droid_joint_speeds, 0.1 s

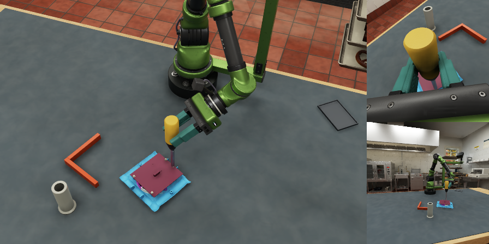R joints -23 17 21 129 -104 85 -62, 372 73 169, 63 -63 -45, -71 -71 0, 37. Camera 990 333 993, -61 -23 -76, -35 94 0

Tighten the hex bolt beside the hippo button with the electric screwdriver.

[0.00, -0.04, 0.01, 0.01, 0.02, 0.01, -0.02, 0.71]
